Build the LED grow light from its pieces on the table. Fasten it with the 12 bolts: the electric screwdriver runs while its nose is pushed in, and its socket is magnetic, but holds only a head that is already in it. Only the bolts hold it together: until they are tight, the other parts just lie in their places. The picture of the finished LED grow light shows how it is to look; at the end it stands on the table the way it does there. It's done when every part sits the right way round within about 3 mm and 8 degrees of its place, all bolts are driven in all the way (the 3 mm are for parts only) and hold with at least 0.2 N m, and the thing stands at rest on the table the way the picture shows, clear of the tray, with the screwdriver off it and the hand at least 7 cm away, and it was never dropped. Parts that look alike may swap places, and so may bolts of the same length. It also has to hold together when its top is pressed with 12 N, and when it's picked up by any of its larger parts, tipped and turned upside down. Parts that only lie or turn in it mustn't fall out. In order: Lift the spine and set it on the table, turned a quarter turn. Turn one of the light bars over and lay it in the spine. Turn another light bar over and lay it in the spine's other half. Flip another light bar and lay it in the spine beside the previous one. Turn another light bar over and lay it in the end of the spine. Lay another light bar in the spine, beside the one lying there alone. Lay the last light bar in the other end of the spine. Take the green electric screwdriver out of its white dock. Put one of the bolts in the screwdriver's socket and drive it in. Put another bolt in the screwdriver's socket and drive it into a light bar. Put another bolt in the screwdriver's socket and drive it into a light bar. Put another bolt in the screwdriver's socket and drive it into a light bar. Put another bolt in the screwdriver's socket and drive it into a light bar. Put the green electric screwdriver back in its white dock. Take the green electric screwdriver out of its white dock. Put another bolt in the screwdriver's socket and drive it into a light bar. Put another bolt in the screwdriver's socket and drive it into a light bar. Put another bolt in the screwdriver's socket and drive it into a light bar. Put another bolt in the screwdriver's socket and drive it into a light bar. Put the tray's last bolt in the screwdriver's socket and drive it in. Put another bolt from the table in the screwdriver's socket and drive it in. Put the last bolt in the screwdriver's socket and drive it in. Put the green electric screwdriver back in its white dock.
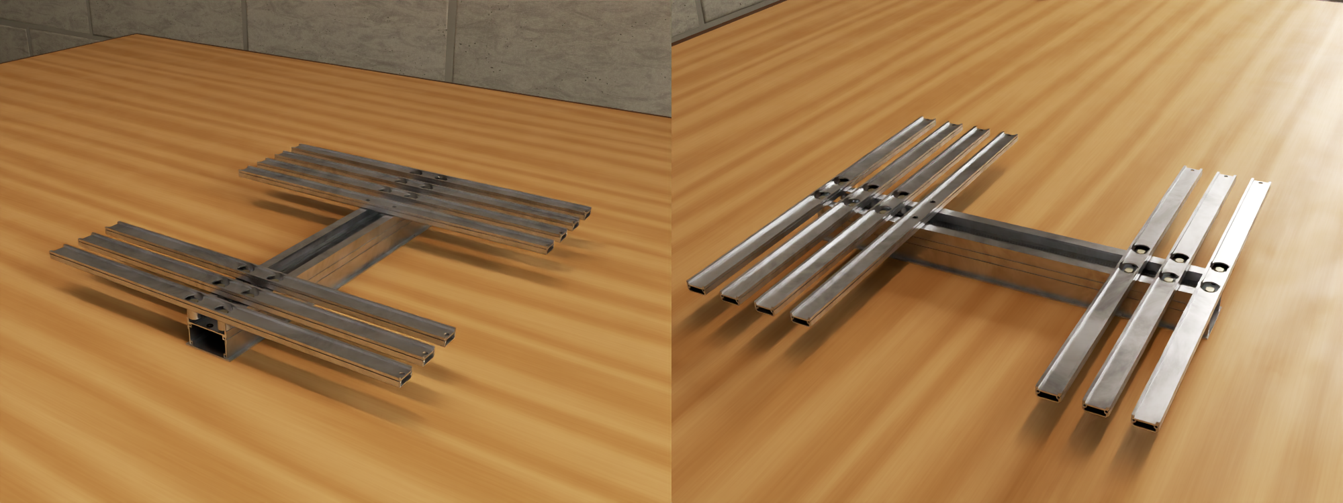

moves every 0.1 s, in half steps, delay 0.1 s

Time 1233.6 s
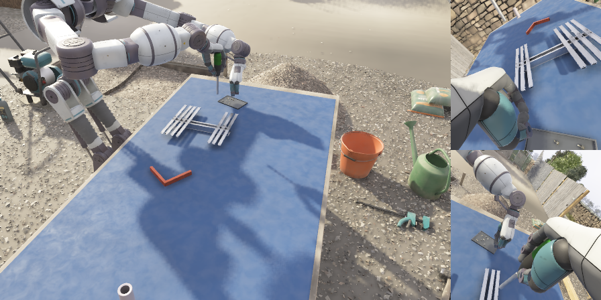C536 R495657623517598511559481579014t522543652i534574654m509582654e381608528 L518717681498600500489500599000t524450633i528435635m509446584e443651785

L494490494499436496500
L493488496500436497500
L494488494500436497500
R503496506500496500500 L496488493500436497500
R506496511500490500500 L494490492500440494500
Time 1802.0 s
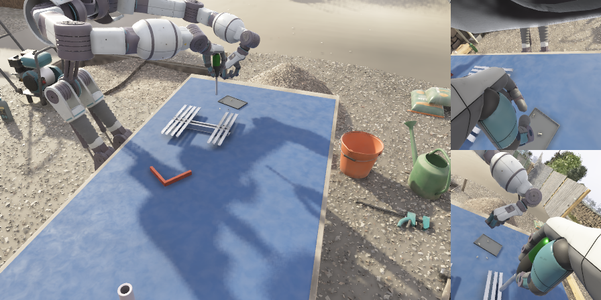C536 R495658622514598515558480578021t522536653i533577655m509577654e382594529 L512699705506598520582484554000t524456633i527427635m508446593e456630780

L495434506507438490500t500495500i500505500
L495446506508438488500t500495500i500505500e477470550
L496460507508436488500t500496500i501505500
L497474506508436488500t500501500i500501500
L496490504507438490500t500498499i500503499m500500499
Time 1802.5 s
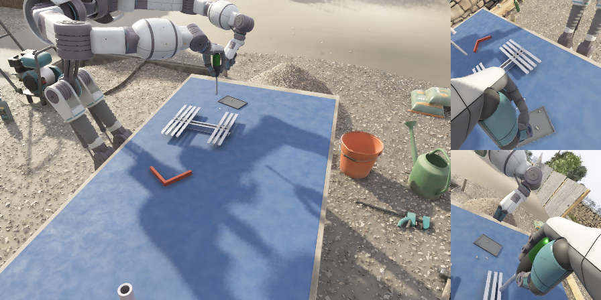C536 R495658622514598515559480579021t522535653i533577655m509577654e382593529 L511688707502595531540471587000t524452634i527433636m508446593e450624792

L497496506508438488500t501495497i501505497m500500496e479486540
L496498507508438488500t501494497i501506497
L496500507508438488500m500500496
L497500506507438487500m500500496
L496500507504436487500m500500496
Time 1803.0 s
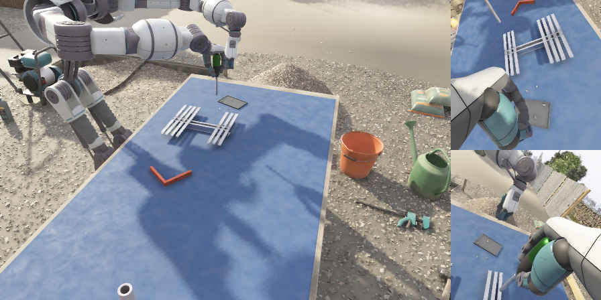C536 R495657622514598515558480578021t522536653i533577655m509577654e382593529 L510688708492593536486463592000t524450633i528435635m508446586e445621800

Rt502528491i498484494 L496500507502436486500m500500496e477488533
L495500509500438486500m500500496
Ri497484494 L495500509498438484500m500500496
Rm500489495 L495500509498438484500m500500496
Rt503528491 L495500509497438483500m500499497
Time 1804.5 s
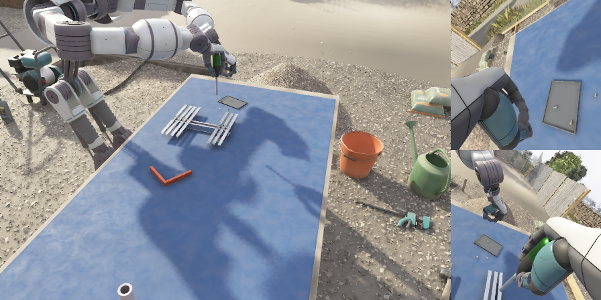C536 R495657622514598515559480578021t521535653i533577654m509577654e382593529 L506708713490599509403492477000t524450633i528434635m508444579e438631807

L490576507500438486500
L493576507501438484500
L495574506500440486500
L495568506501446487500
L493560504501456490500e509542462
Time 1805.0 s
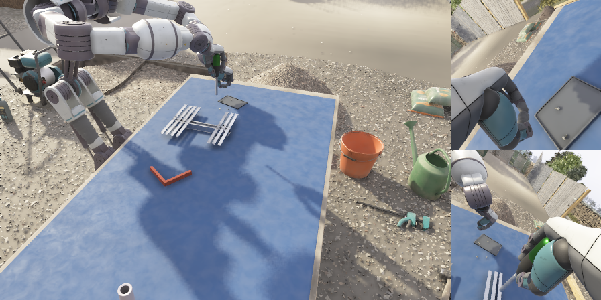C536 R495657622514598515559480579021t521536653i533577654m509577654e382593529 L505726715499600504427502432000t524450633i528434635m508444579e441644797

L494550503501466493500
L497538503500478494500
L496532502
L499522501
L500516500
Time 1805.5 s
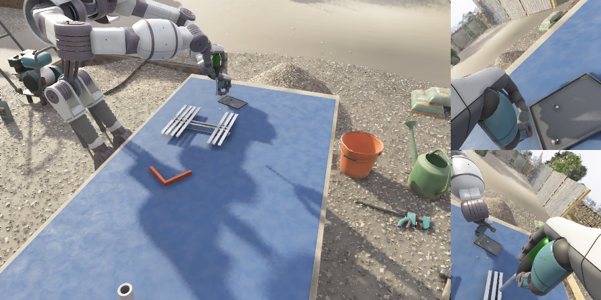C536 R495658622514598515558480579021t521536653i533577654m509577654e382593529 L504736716503600504440505420000t524450633i528435635m508444579e441650792

L499512499
L499508499
L500504500
hold
L499500501500498500500
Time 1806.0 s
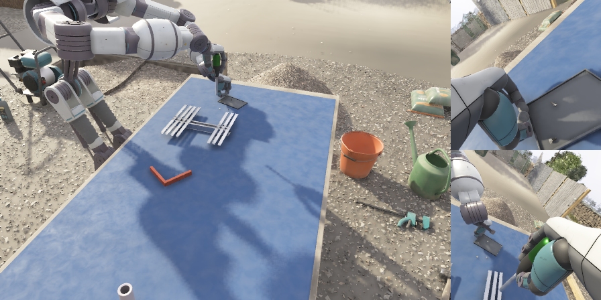C536 R495658622514598515558480579021t521536653i533577654m509577654e382593529 L504738716503600504440505421000t524450633i528435635m508444579e441651792

hold
L499500499500500500500
hold
Rm499488495
hold
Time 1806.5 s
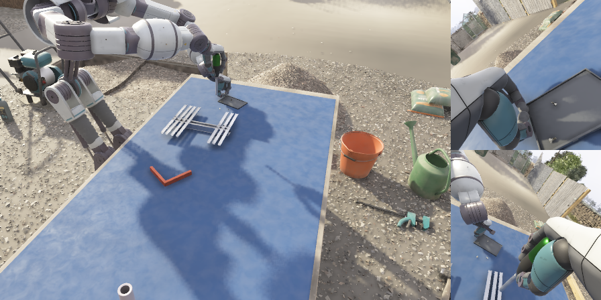C536 R495658622514598515559480579021t521536653i533577655m509577654e382593529 L504738716503600504440505420000t524450633i528435635m508444579e441651792

hold
L501500499t501491496i501508496m500500501
L503500497t502484491i503514491m500500502
L506500497t503480488i504518488m500500501
L506500497501500499500t504480488i504518488
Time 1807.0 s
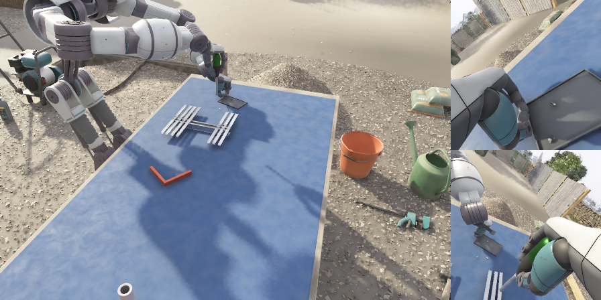C536 R495658622514598515559480579021t521536653i533577655m509577654e382593529 L505738715503600504440505420000t524449633i528435634m508444580e441651791

L506500497m500500499
L504502496
L506500497
L507502496
L507502496m500500499
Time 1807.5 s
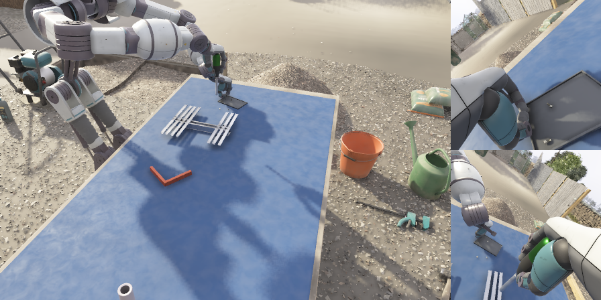C536 R495657622514598515558480579021t521536653i533577655m509577654e382593529 L506738714503600504440506420000t524449633i528435634m508444579e442652790

L505504494
L504504496
L506506497
L507506496
L507506496
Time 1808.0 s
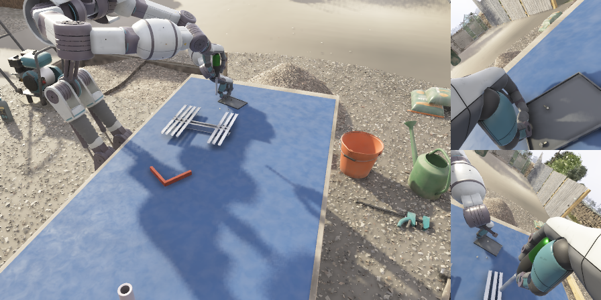C536 R495657622514598515558480579021t521536653i533577655m509577654e382593529 L508739713503600504440506420000t524449633i528435634m509444578e443652788

L507506496e507496493
L507502496
L505502494
L504496496
L503494497
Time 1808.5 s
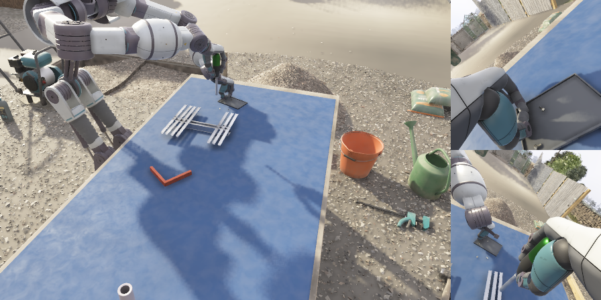C536 R495658622514598515559480579021t521536653i533577655m509577654e382593529 L509739712503600504440506420000t524449633i528435634m509444578e444652787

L501498501
L499498501t503483490i503516491m500499499
L497494503t504481488i504517489
L496486502t503483489i503516490m500500501
L493482504t502491494i501507495m500502506
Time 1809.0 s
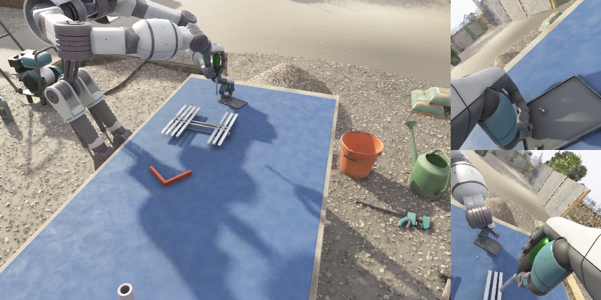C536 R495657622514598515558480579021t521536653i533577655m509577654e382593529 L509737712503600504440506420000t524449633i528435634m509444579e444652787

L487480507t501499499i500499500m500502512
L481478515t501507500i499492501m500502509
L476482516m500500503
L481486518t500505501m500500503
L488492510
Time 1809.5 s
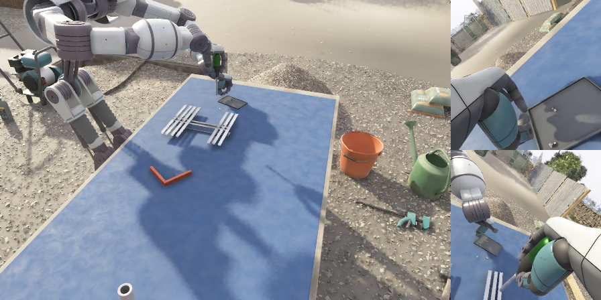C536 R495657622514598515558480579021t521536653i533577655m509577654e382593529 L504733715504600504440506420000t524455633i527428635m509446589e442650792

Rt503529490
Lm500499503
hold
hold
hold
hold
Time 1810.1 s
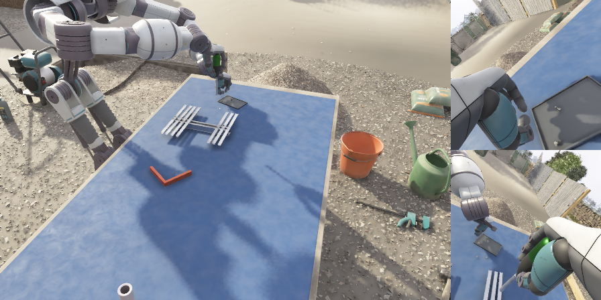C536 R495658622514598515558480579021t521536653i533577655m509577654e382593529 L504733716503600504440506420000t524456634i527427635m509445593e441649793

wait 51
Rm500488494
L500500500499504501500
Rt503530490 L500500500500508503500
L501498499502518504500
L503498494502530507500e500480514
L505498494500542511500
